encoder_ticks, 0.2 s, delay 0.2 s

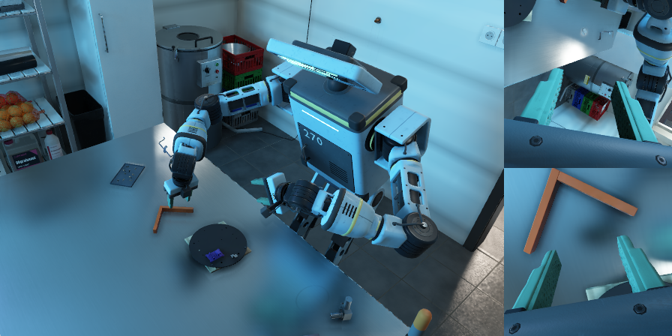R joints 99 28 -88 73 70 -94 -41, 585 -238 111, 0 -26 -97, -100 5 -1, 60. L joints 92 48 -65 110 115 -53 -130, 469 62 308, 0 -86 -50, 1 -50 86, 51. Torso joints 446. Base. Camera 1125 766 1113, -53 -60 -60, -77 63 5
3175,2366,1051,2881,2843,977,1582,60,3089,2591,1305,3294,3357,1442,570,51,446,0,0,2048

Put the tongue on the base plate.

3162,2403,1066,2923,2841,976,1668,49,3090,2590,1305,3295,3357,1442,571,51,446,0,0,2048
